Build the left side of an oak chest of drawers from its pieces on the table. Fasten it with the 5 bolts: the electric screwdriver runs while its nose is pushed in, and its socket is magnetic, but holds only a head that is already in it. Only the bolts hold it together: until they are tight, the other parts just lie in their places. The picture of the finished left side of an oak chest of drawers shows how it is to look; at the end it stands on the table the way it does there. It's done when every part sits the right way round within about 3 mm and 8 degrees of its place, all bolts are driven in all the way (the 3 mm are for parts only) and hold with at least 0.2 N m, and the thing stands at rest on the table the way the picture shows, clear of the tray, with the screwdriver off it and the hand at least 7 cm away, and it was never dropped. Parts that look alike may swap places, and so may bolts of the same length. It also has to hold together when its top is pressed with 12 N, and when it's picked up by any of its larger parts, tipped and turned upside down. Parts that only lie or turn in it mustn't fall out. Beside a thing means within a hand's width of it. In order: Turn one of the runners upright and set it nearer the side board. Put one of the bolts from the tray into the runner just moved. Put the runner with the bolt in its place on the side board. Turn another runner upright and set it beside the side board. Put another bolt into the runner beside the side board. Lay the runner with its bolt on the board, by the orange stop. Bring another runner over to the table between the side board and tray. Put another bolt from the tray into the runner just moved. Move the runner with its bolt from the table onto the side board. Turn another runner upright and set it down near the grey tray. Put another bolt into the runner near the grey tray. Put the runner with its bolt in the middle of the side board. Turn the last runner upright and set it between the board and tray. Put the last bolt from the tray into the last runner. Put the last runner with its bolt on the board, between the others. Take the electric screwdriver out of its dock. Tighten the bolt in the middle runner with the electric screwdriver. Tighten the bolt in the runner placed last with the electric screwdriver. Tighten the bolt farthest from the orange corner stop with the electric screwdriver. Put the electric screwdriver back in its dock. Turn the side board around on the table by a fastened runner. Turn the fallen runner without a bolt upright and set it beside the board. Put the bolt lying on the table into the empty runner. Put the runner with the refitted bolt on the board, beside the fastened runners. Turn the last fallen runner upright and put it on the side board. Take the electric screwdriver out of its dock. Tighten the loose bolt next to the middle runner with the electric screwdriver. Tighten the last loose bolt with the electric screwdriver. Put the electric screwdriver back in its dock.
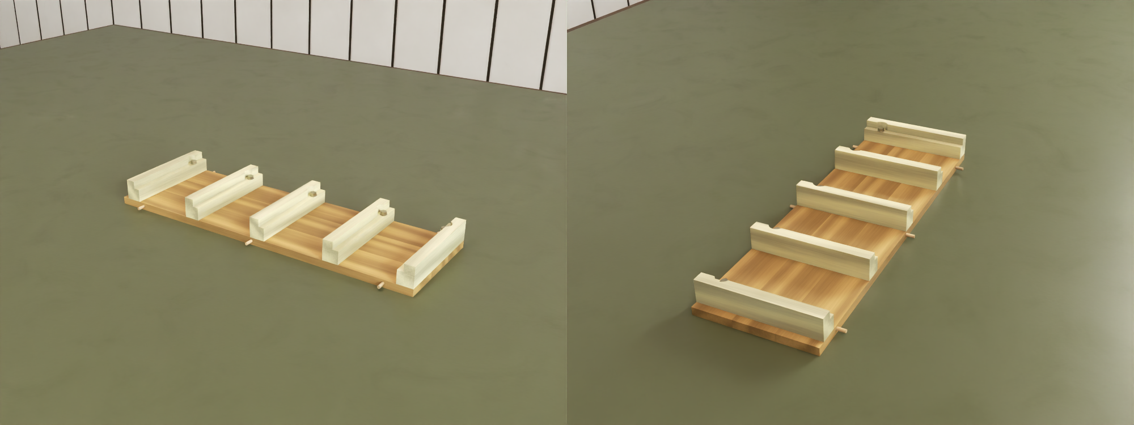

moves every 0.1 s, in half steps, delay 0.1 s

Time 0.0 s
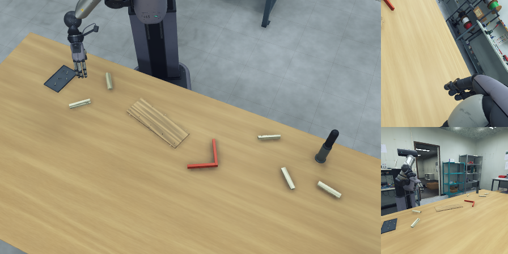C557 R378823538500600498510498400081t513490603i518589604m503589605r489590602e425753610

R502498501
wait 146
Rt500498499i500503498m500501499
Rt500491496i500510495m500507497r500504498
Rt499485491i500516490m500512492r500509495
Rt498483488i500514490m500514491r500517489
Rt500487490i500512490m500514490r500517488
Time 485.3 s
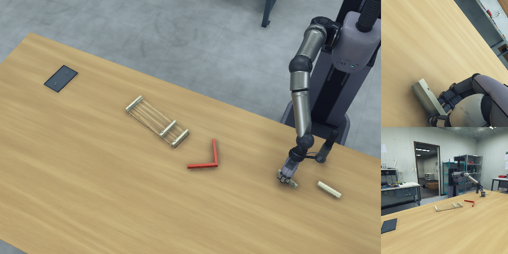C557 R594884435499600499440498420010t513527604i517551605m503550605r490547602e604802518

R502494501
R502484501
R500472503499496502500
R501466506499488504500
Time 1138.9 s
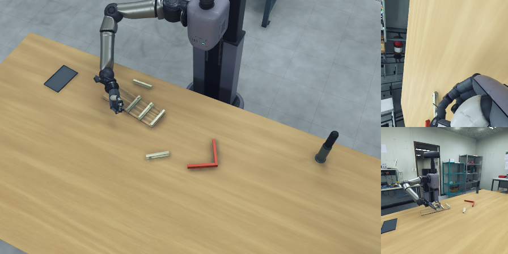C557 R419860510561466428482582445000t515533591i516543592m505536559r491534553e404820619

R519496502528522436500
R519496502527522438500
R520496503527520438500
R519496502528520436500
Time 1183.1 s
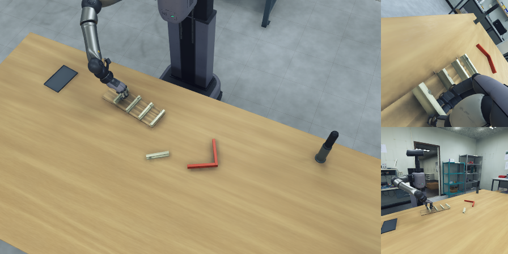C557 R410879540501600500592499460010t513526605i517550606m503548605r489546601e381808617

R501508496504498491500
R501508498
R502508501
hold
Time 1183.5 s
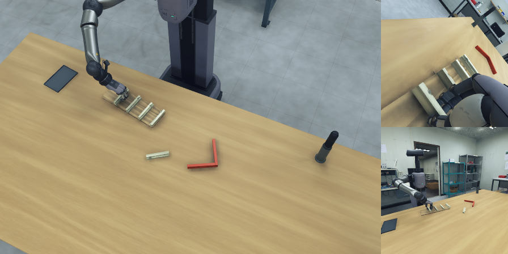C557 R410880540506600502592496461010t513526605i517550606m503548605r489546601e382811615

R503504500
R503504500r501499500
hold
R506502499
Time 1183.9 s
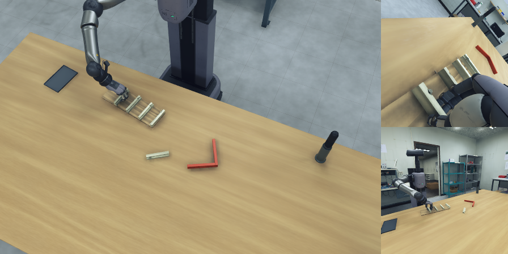C557 R410881540506600502592495461010t513526605i517550606m503548605r490547602e382811615

hold
hold
Rt500514496
R502500501
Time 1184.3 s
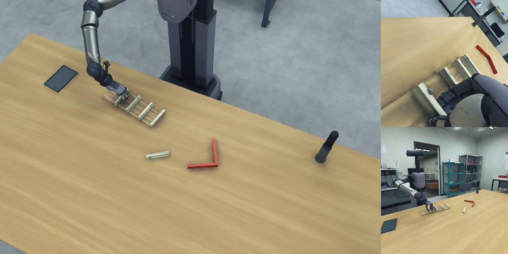C557 R410882540506600502592495461010t513526605i517550606m503548605r490547602e382811615

R499500502
hold
R498500503r500498499
hold
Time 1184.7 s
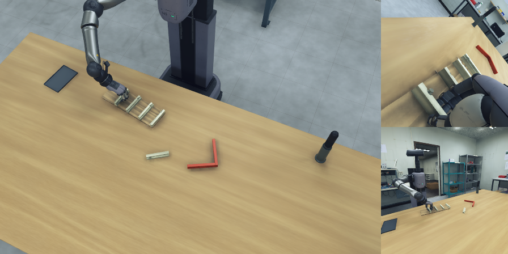C557 R410882540506600502592495461010t513527605i517550606m503549605r490547602e382811615

hold
R502502501
Rt500513496
hold
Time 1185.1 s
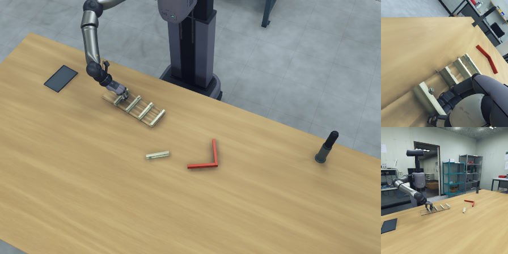C557 R410882540506600502592495461010t513527605i517550606m503549605r490546602e382811615

hold
hold
hold
hold
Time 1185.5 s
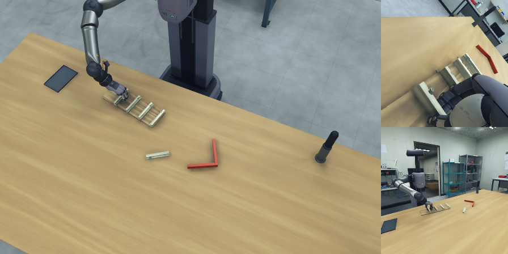C557 R410882540506600502592495461010t513527605i517550606m503549605r490546602e382811615

hold
hold
hold
Rr500499500
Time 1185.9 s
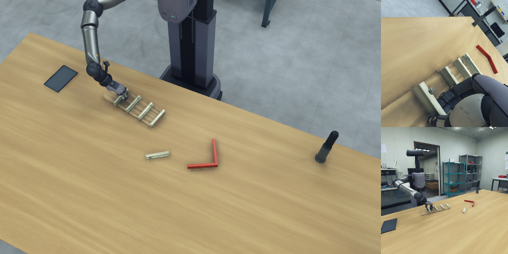C557 R410882540506600502592496461010t513527605i517550606m503549605r490546602e382811615

hold
hold
Rm500496498r500498499
hold
hold
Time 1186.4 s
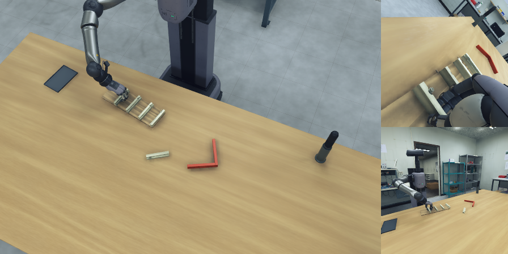C557 R410882540506600502592496461010t513527605i517550606m503548604r490546602e382811615

hold
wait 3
Rt500509498i500495499m500498499r500499500
Rt500502500i500499500m500499500r500499500
Rt500499500i500501500m500501500r500501500
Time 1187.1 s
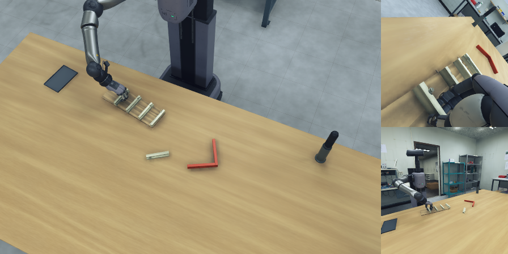C557 R410882540506600502592496461011t513527605i517551606m503549605r490546602e382811615

Rt500498500i500502500m500502500r500503500
Rt500496500i500503500m500504500r500504500
Rt500494500i500507499m500506500r500507500
Rt500490499i500509499m500509500r500509500
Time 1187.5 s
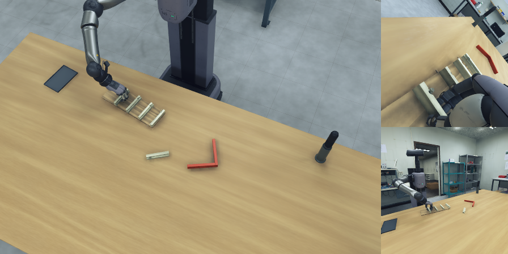C557 R410882540506600502592496461015t513525605i517553607m503552605r489550602e382811615

Rt499490499i500506499r500509500
Rt499491499r500507500
hold
R503498500
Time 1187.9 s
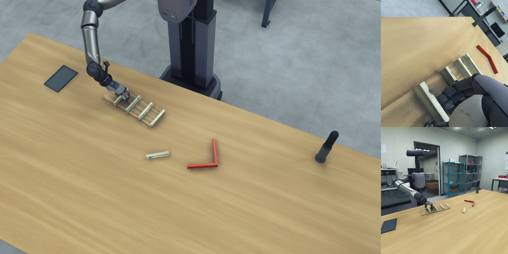C557 R410882540506600502592496461032t513515604i517560605m503559605r489560602e382812615

R503494500
R503488500t500500501
R503476500t500504501
R502468501t500505501
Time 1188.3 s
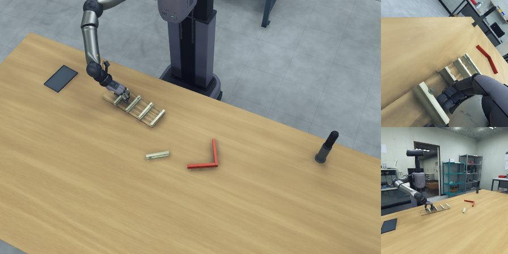C557 R410881540506600502592495461034t512513604i517560605m503560605r489561602e382811615

R504460501
R504462501
R503472500
hold
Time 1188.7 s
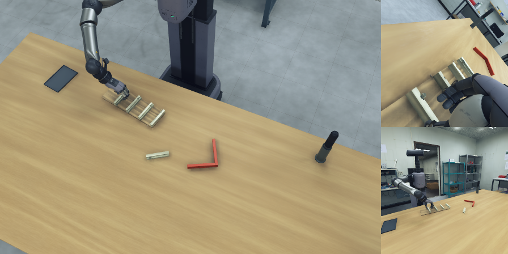C557 R410876540506600502592495461030t513518605i517560605m503560605r489561602e381808616

hold
hold
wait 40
R503496502500498500500t500495500i500505500m501506501r500505500
R502488501496492502500t500487500i500513500m501514501r500513500
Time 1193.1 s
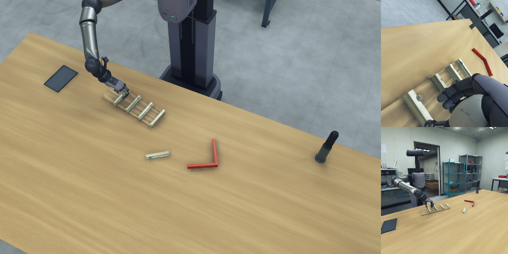C557 R410874540506600502592495461031t512517605i517561605m503561605r489562602e381807616

R502478501489486504500t500479500i500520500m500520501r500519500
R502464501481478508500t500475498i500524498m500525499r500521500
R499454502473470512500t500475493i500526493m500524495r500521497
R497448500468462516500t500479491i500521491m500519493r500521494
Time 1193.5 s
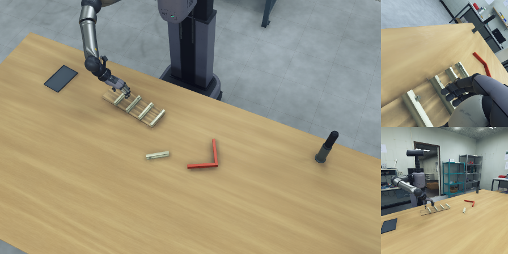C557 R410871540503600496595496469078t512494604i518585605m503584606r489583602e380805618

R494448498464456521500m500514493r500514494
R495450496462450524500r500510495
R494456495462448527500t500497498
R492460494464446528500
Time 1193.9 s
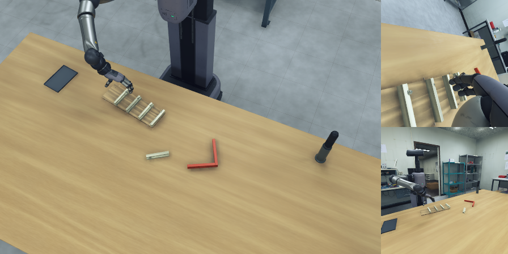C557 R409862539495597476600503494081t513478596i518601597m503602598r489601596e378801621

R490466493466446529500r500501499
R490470493467444530500
R490472493466444532500
R489476492468444533500
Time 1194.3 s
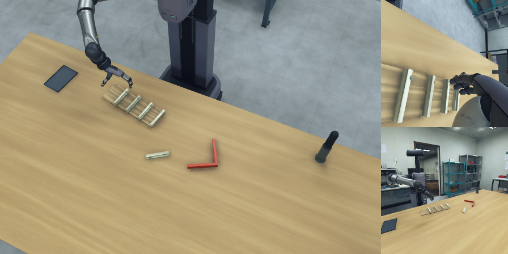C557 R408856537491589455595521522081t512477596i518602597m503602598r489602595e378799622

R490478490470444533500
R488480489472444534500
R488484489475444536500
R486486489475444536500
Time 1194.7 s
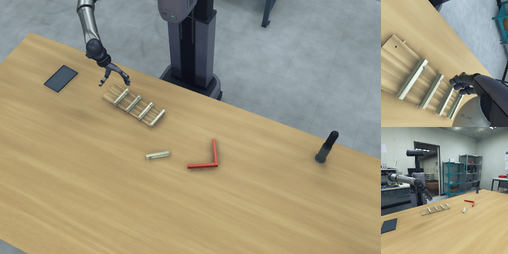C557 R406852535492578438578544544081t512477596i518602597m503602598r489603594e378797623

R486486489478444536500
R486486489480444537500
R485488486481442538500
R486492485483442540500
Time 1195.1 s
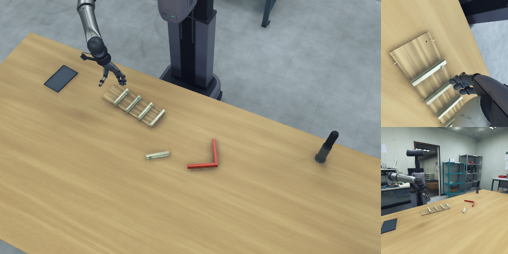C557 R404850533499568427550564558081t512477596i518602597m503602598r489603594e378795623

R486494485486442539500
R485494484489442542500
R485494484492442541500
R485494484492442541500
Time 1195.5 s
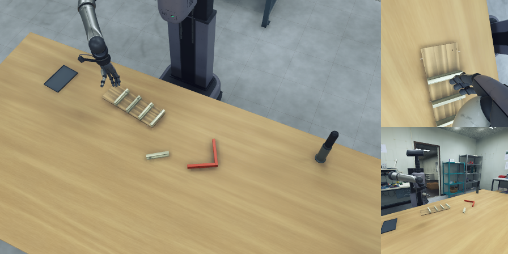C557 R402849531509563423514576563081t512477596i518602597m503602598r489603594e380794621

R485494484493444542500
R485496484496444542500
R483496482500444543500
R484498481502444544500
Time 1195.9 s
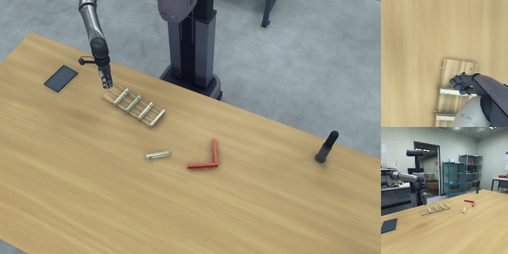C557 R400849529519564425475577559081t512477596i518602597m503602598r489603594e381793619

R484500481505444544500
R487502480508444543500
R486502482509444544500
R488504483512444544500
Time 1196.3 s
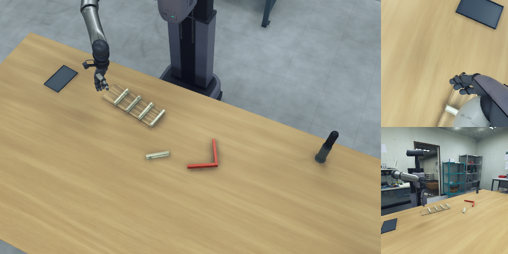C557 R397850526525571435440565547081t512477596i518602597m503602598r489603594e384791615

R489506482512446544500
R487508480515446544500
R487510480519448544500
R487512480522448544500
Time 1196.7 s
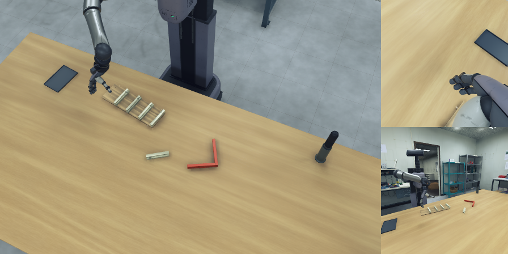C557 R394852524525582448415544529081t512477596i518602597m503602598r489603594e388791611

R489514482523448542500
R489516482527448540500
R489520482530450540500
R490526480531450538500
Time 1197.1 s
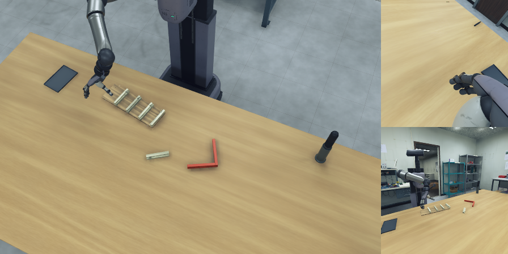C557 R391855522517593467402519505081t512477596i518602597m503602598r489603594e394791606

R490534480534452535500
R492540481533456530500
R493546482531462526500
R495550486527468518500
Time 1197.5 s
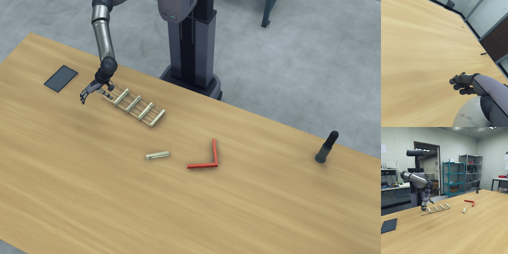C557 R387862519503599490402501479081t512477596i518602597m503602598r489603594e400796600

R498552489523476512500
R498550493520482507500
R499542494514488505500
R500526497508492503500
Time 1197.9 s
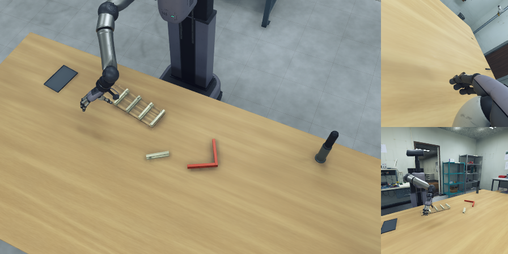C557 R386870518498600502405499468081t512477596i518602597m503602598r489603594e405803596

hold
hold
hold
hold
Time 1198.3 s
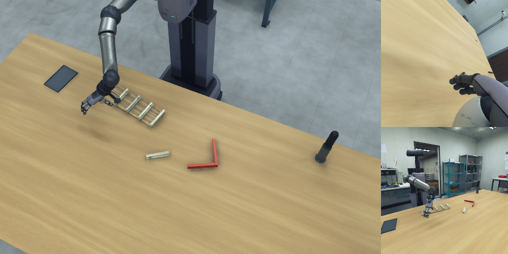C557 R386872518497600504406499465081t512477596i518602597m503602598r489603594e405805595

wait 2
B501504500
B503512501
B505523502
R507498498502500501500 B506533503
